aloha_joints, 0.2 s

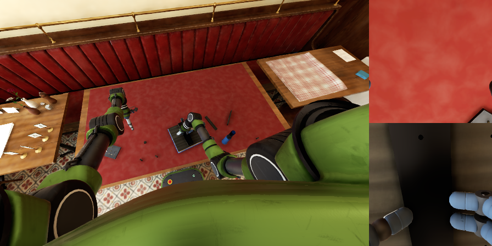R joints -8 2 79 37 -82 80, 459 -109 798, 6 -5 -100, 20 -98 6, 35, tips 0 -26 127, 12 26 130, -12 26 130. L joints 6 47 25 -4 -111 -6, 620 280 895, 0 0 -100, -100 0 0, 126, tips 0 75 145, 12 -74 147, -12 -74 147. Torso joints 752. Base. Camera 97 -14 1737, 43 -10 -90, -23 -97 0
[0.098, 0.816, 0.430, -0.067, -1.941, -0.099, 1.00, 0.000, 0.075, 0.145, 0.012, -0.074, 0.147, -0.012, -0.074, 0.147, -0.142, 0.028, 1.378, 0.645, -1.435, 1.388, 0.28, 0.000, -0.026, 0.127, 0.012, 0.026, 0.130, -0.012, 0.026, 0.130, 0.752, 0.000, 0.000, 0.000]

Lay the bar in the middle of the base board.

[0.098, 0.814, 0.432, -0.067, -1.942, -0.099, 1.00, 0.000, 0.075, 0.145, 0.012, -0.074, 0.147, -0.012, -0.074, 0.147, -0.146, 0.022, 1.381, 0.637, -1.424, 1.387, 0.16, 0.000, -0.007, 0.117, 0.012, 0.011, 0.123, -0.012, 0.011, 0.123, 0.752, 0.000, 0.000, 0.000]
